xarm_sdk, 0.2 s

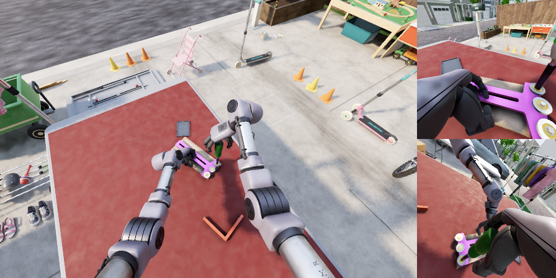R 601 -48 961, -4 0 -100, -12 99 0, 68, tips 15 5 124, 24 88 125, 5 88 125, -11 40 66, -27 38 59. L 620 78 777, -12 -49 -86, -99 10 9, 5, tips 16 -32 108, 22 -61 109, 5 -44 74, -11 -40 66, -27 -38 59. Base. Head 0 58. Camera 229 0 1627, 53 0 -85, 0 -100 0
right.set_servo_cartesian([601.4, -47.7, 960.5, 179.8, -2.4, -173.1])
right.set_gripper_position(604)
right.move_thumb(14.7, 5.1, 124.0)
right.move_index(24.3, 88.3, 125.5)
right.move_middle(5.0, 88.4, 125.2)
right.move_ring(-11.3, 39.7, 66.1)
right.move_little(-27.1, 37.7, 59.5)
left.set_servo_cartesian([620.0, 78.1, 776.7, 174.2, -30.1, -92.7])
left.set_gripper_position(46)
left.move_thumb(15.8, -31.8, 108.3)
left.move_index(22.1, -60.6, 109.4)
left.move_middle(5.0, -43.5, 74.0)
left.move_ring(-11.3, -39.9, 65.8)
left.move_little(-27.0, -37.6, 59.2)
base.move(0.0, 0.0, 0.0)
head.move(-0.1, 58.0)

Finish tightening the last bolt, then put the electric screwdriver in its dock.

right.set_servo_cartesian([600.4, -48.5, 955.6, 179.8, -2.4, -173.0])
right.set_gripper_position(605)
right.move_thumb(14.8, 5.2, 124.0)
right.move_index(24.4, 88.5, 125.5)
right.move_middle(5.0, 88.3, 125.2)
right.move_ring(-11.4, 39.7, 66.1)
right.move_little(-27.3, 37.7, 59.6)
left.set_servo_cartesian([618.7, 77.9, 773.4, 173.7, -30.0, -92.4])
left.set_gripper_position(78)
left.move_thumb(15.9, -31.9, 108.3)
left.move_index(23.0, -67.7, 113.5)
left.move_middle(5.0, -43.5, 74.1)
left.move_ring(-11.4, -39.9, 65.8)
left.move_little(-27.1, -37.6, 59.3)
base.move(-0.1, -0.2, 0.0)
head.move(0.1, 58.0)
